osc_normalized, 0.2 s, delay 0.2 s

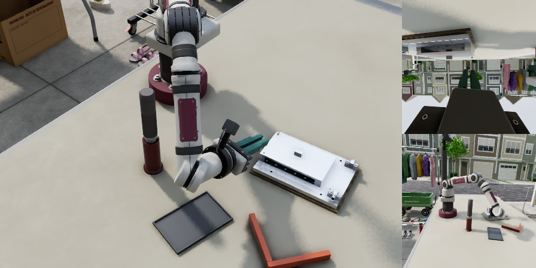R 358 -118 95, 6 95 -31, -99 10 11, 6. Camera 716 -785 821, -45 57 -69, 77 63 1

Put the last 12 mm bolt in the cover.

[0.006, 0.008, -0.061, 0.009, 0.001, 0.012, 1.00]
